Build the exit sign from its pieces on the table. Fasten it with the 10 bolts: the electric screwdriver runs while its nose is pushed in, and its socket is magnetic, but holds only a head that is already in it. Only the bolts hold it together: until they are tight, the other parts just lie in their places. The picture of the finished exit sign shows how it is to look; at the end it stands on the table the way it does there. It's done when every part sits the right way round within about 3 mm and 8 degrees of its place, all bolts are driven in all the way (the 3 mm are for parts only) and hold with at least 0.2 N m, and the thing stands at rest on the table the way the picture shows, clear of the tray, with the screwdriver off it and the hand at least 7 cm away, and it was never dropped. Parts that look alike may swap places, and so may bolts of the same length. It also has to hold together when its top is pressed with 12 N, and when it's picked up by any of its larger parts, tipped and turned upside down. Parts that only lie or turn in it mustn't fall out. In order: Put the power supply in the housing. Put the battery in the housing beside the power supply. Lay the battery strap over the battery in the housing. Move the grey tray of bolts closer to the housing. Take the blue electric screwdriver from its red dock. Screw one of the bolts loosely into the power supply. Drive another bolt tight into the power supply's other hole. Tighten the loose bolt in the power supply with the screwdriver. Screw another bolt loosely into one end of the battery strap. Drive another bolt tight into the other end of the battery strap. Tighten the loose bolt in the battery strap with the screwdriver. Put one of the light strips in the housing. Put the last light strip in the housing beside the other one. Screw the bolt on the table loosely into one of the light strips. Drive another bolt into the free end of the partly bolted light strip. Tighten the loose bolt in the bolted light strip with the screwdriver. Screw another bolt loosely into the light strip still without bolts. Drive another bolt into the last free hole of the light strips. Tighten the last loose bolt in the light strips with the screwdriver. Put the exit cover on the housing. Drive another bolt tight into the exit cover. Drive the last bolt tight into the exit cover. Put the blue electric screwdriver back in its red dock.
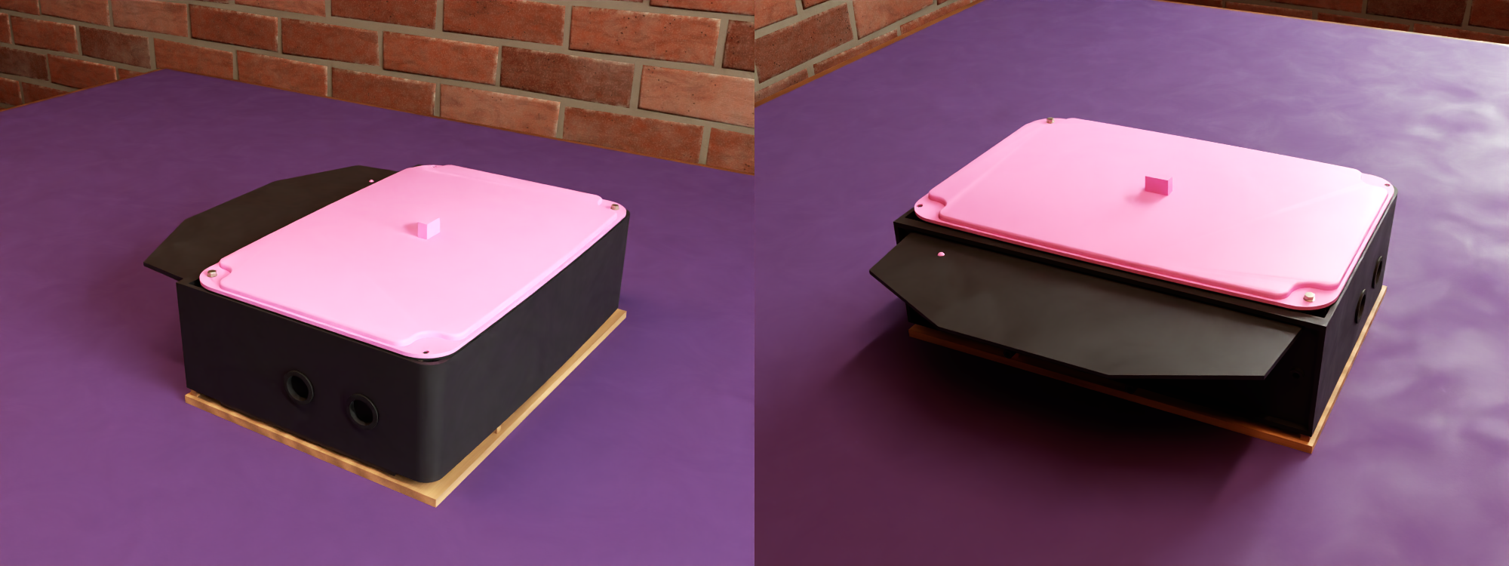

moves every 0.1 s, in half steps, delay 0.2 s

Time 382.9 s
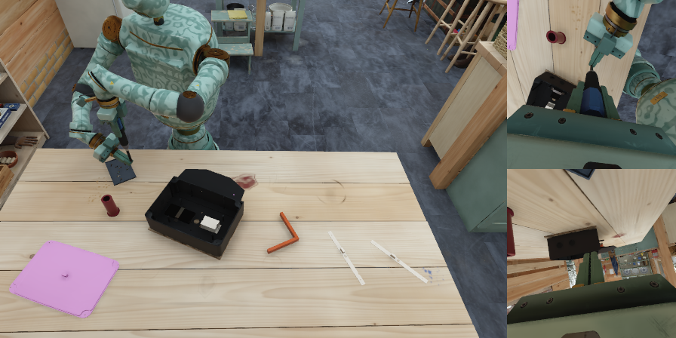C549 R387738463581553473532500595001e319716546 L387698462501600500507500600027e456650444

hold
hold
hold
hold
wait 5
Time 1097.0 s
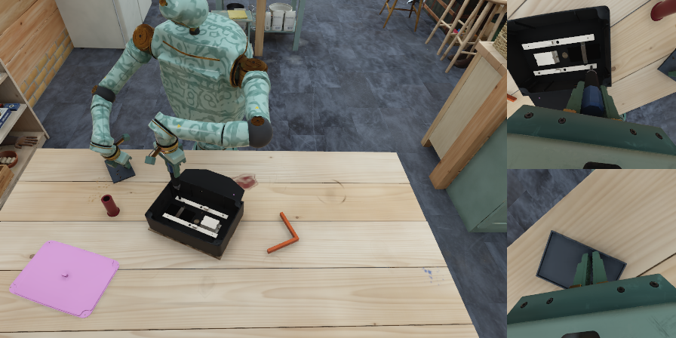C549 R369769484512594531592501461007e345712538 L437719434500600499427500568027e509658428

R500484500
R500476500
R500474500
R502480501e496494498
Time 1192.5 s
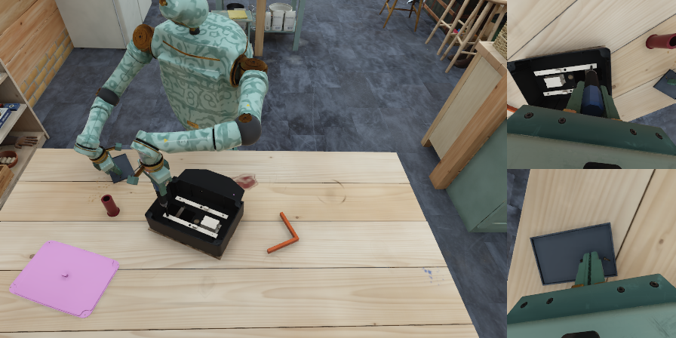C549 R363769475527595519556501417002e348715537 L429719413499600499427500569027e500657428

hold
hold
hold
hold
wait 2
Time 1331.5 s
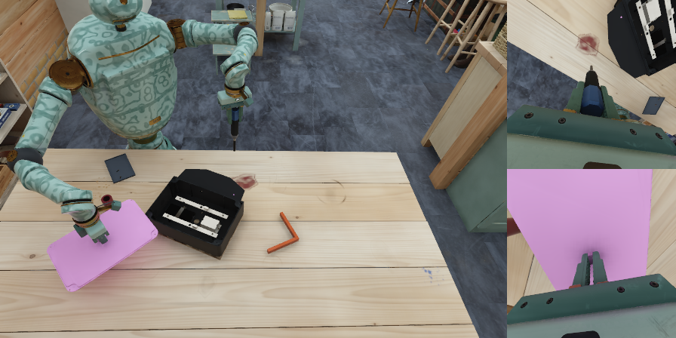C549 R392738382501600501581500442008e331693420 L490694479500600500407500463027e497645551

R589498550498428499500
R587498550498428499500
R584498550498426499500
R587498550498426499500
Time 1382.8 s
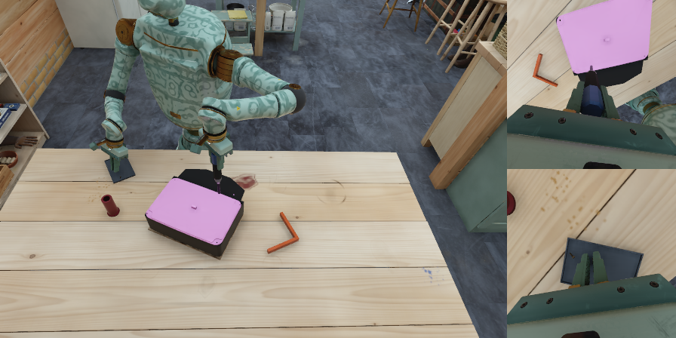C549 R359767476481594473418500557009e346729557 L477694423500600501434499575027e537653463

R499508502
hold
hold
R502502501500500500497
hold
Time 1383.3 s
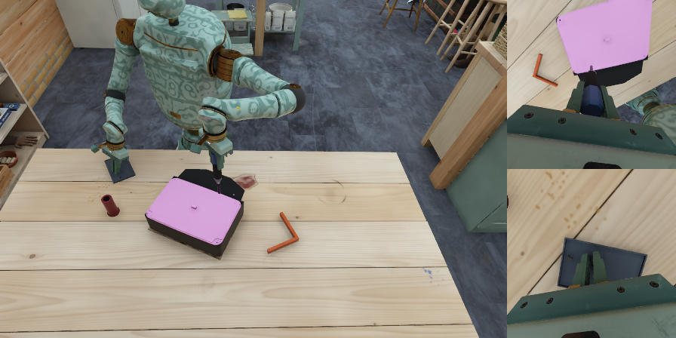C549 R359769476481594472418500557008e346729558 L477694423500600501434499575027e536653463

R499502502500500500497
hold
hold
R499502502500500500504
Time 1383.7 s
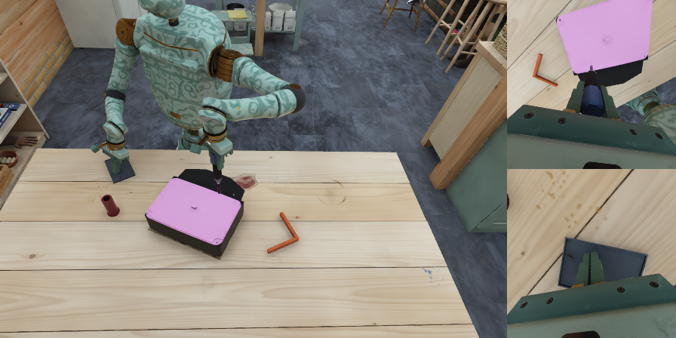C549 R359769476481594472418500557002e346729558 L477694423500600501434499575027e537653463

hold
hold
hold
hold
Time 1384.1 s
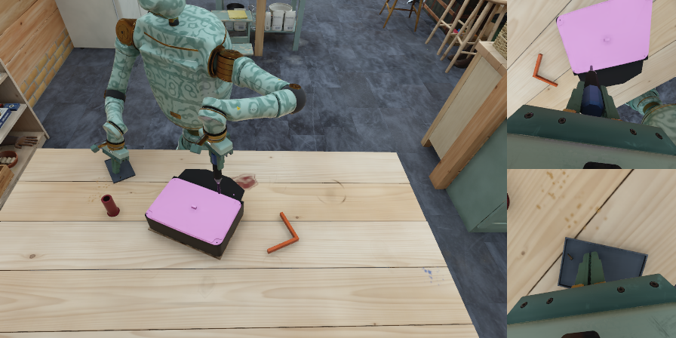C549 R359769476481594472418500557002e346729558 L477694423500600501434499575027e537653463

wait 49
R499500502 L494496504500502500500
R501486503501502498500 L472496511500512500500
R504472500497506492500 L448494519500526500500
R511468492486514475500e489498513 L425494526500538500500
R519470485476524457500 L409496531500544500500
R521474484475526447500 L403496535502546501500
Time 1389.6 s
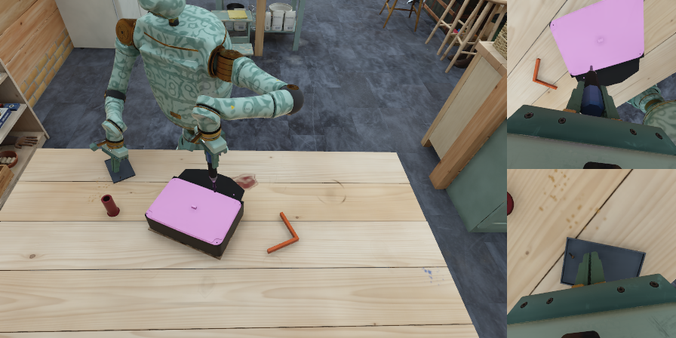C549 R360764475488594469421510561002e345729559 L467694427500600501448499585027e531652458

R523476485476526446500 L402494536501548503500
R522478486479526443500 L405492535501548503500
R522476486484526441500 L405490535499548502500
R520476486487524440500 L405490535500548500500
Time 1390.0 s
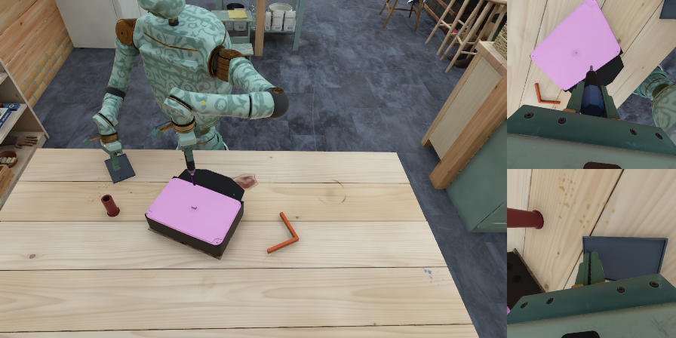C549 R365759472517586452447549569002e345731566 L445693434500600502481498598027e515649449

R520476486490520439500 L406492536500546500500
R522474486495518437500 L405490534501548503500
R522472486500516436500 L407488530501548503500
R522470486508516435500 L405490529501548503500
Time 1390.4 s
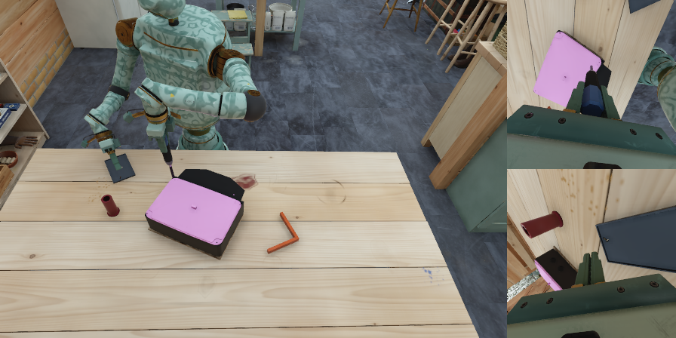C549 R369754468541570442482569571002e347732570 L427692441500600501513499599027e496648444

R522468486518518435500 L405492529499546502500e404512495
R527464482531518437500 L404492531499548502500
R529462481542520442500e500492464 L405494534499548502500
R529462481553520450500 L405492534499546502500
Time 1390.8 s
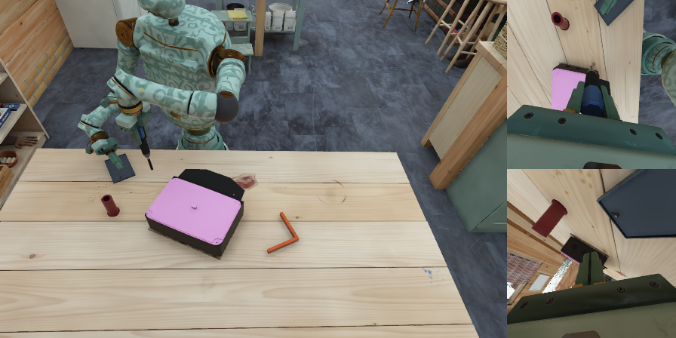C549 R374748465563550440526559576002e348733567 L406690448500600502548498588027e474649443

R529464483558520459500 L410490534501544503500
R522472486549516473500 L429492527501536503500
R513480491537512485500 L451494518499526502500
R506490496520506492500 L478496509499514502500
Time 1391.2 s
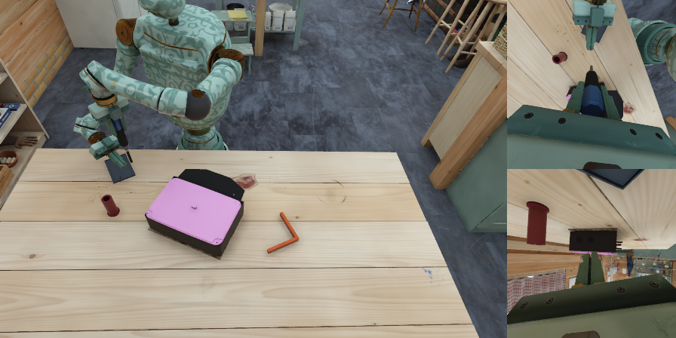C549 R380740460571548449552513584002e345729558 L385689456500600503575498567027e455650448

R502496501 L494496504
hold
hold
hold
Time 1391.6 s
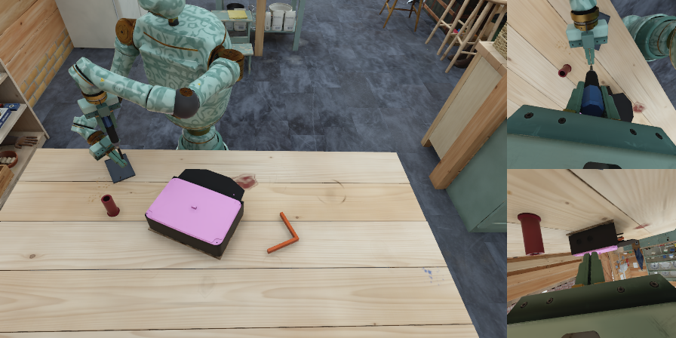C549 R381738459572550452556500583002e343727556 L381689458499600503580499560027e452651449

hold
hold
L502498501
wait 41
L499508502
L499520502
L498526504
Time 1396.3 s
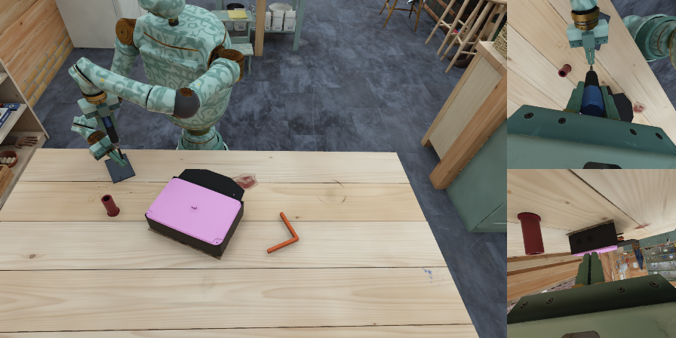C549 R381738459572550452556500583002e343727556 L381689458499600503580499560027e452651449

L499524502
L501516503e498522499
L501508503500502500500
L501502503500514500500
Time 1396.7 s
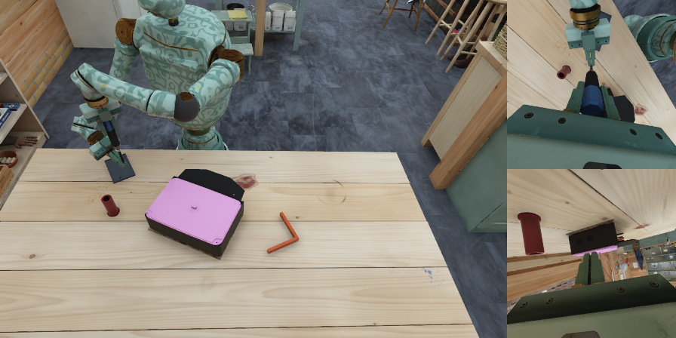C549 R381738459572550452556500583002e343727556 L380695458500600503580499560027e452656449

L499498502500528500500
L499498502500534500500
L501498503500536500500
L502498501499536502500
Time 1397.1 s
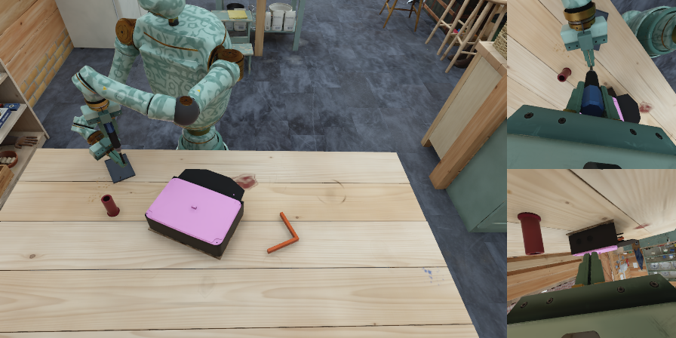C549 R381738459572550452556500583002e343727557 L380696458500600503588499548027e451658449

L502500501499536502500
L501500503500536500500
L498500504500534500500
L499498502500510500500
